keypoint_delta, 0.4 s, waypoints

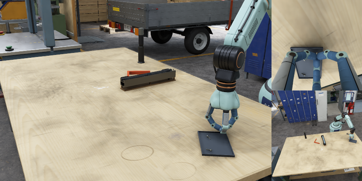R 285 469 882, 0 100 -1, 81 0 -59, 1, tips 0 -8 132, 8 5 132, -7 4 132. Base. Camera 489, 0 34 94, 100 1 0

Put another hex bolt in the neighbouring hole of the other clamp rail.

R501501502503500497496500502t500501500i498498499m501499499 B500500500
